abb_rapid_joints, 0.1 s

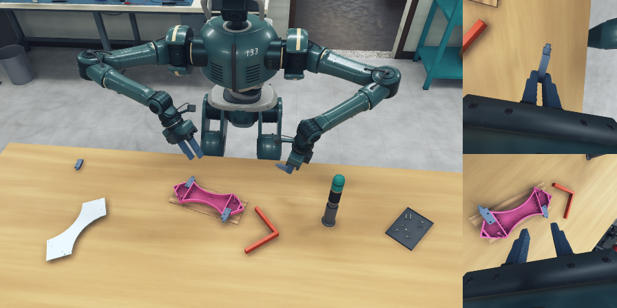R joints 106 56 -107 125 -89 48 -88, 418 -103 213, 25 50 -83, 30 78 55, 37. L joints 94 64 -108 121 -84 69 -53, 359 219 113, -10 -22 -97, -96 28 3, 10. Torso joints 368. Base. Camera 1276 164 1123, -69 -12 -72, -13 99 -4
T_ROB_R: MoveAbsJ [105.5,55.5,-107.0,125.0,-88.8,48.2,-88.3], vmax, fine, tool0;
T_ROB_R: g_MoveTo 37.2;
T_ROB_L: MoveAbsJ [94.1,63.6,-108.3,120.5,-83.9,69.3,-52.6], vmax, fine, tool0;
T_ROB_L: g_MoveTo 9.6;
Set_torso [367.8];
Set_base [0.0,0.0,0.0];

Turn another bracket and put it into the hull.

T_ROB_R: MoveAbsJ [101.0,51.9,-104.8,123.7,-90.2,39.4,-87.9], vmax, fine, tool0;
T_ROB_L: MoveAbsJ [92.6,58.5,-105.3,117.4,-76.8,66.0,-34.1], vmax, fine, tool0;
T_ROB_L: g_MoveTo 6.7;
Set_torso [373.2];
Set_base [0.0,-0.2,0.0];
